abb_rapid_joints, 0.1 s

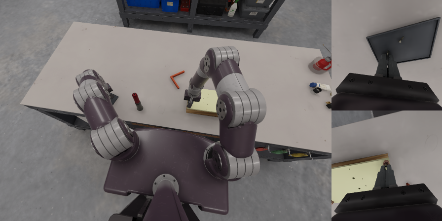R joints -16 47 34 85 0 14 16, 425 -83 130, -1 0 -100, 0 100 0, 5. L joints 41 84 23 40 -3 24 8, 448 531 22, 11 12 -99, -74 68 0, 8. Torso joints 848. Base. Camera 2 12 940, 39 6 -92, 16 -99 0
T_ROB_R: MoveAbsJ [-16.0,47.3,34.0,84.7,-0.1,13.8,16.1], vmax, fine, tool0;
T_ROB_R: g_MoveTo 4.5;
T_ROB_L: MoveAbsJ [41.2,83.7,23.0,39.7,-2.6,23.8,8.3], vmax, fine, tool0;
T_ROB_L: g_MoveTo 8.2;
Set_torso [848.1];
Set_base [0.0,0.0,0.0];

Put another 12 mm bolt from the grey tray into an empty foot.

T_ROB_R: MoveAbsJ [-15.9,47.3,34.0,84.7,0.2,13.8,15.7], vmax, fine, tool0;
T_ROB_R: g_MoveTo 0.1;
T_ROB_L: MoveAbsJ [41.2,84.3,22.8,39.4,-2.7,23.7,8.4], vmax, fine, tool0;
T_ROB_L: g_MoveTo 9.1;
